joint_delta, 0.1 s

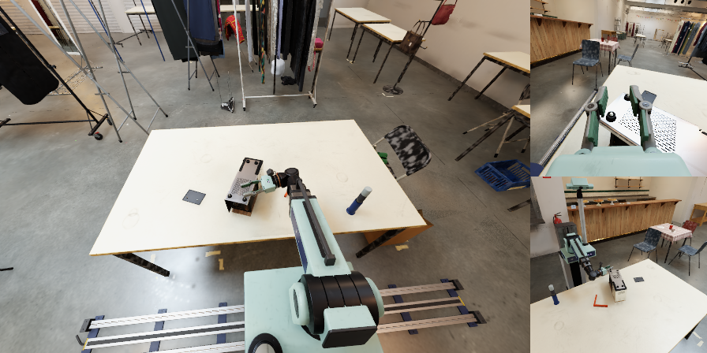R joints 1 71 31 28 83 -101 62, 495 213 986, -20 98 -6, 97 21 15, 36. Torso joints 674. Base. Camera 30 163 1658, 62 -5 -78, -9 -100 0

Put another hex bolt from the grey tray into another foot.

R481549504504447511371506
